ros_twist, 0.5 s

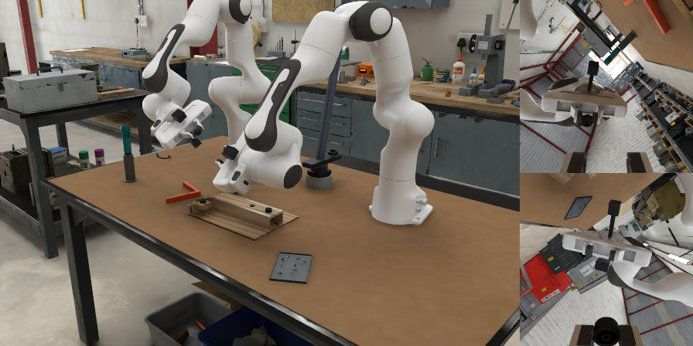R 482 -122 286, 7 98 -16, -83 15 54, 21. L 481 8 230, 0 -100 0, 71 0 -71, 34. Camera 1456 1135 686, -67 -67 -33, -70 71 -1

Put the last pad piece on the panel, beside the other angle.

right_twist: {linear: {x: -0.005, y: 0.102, z: -0.067}, angular: {x: 0.28, y: 0.34, z: 0.10}}
right_gripper: {position: 0.014}
left_twist: {linear: {x: 0.000, y: 0.000, z: 0.000}, angular: {x: 0.00, y: 0.00, z: 0.00}}
left_gripper: {position: 0.034}
